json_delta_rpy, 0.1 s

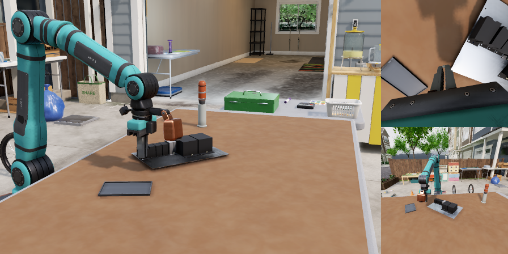R 632 -183 61, -3 0 -100, 17 99 0, 6. Camera 1116 -1372 475, -25 94 -25, 97 26 0

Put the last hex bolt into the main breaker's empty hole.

{"arm": {"position": {"x": -1.2, "y": 6.1, "z": 0.7}, "rotation": {"roll": 0.6, "pitch": 1.9, "yaw": -3.5}, "grip": 0.00}}
